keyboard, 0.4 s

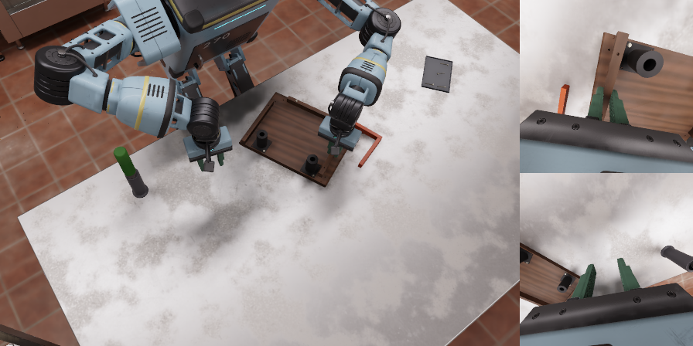R -121 1018 590, -1 100 1, -94 0 -34, 40. L 234 1138 704, -1 100 0, -86 -1 50, 12. Base. Camera 1961, 1 88 48, 100 -1 0

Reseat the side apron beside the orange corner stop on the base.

L> d7 f17 s6 x12
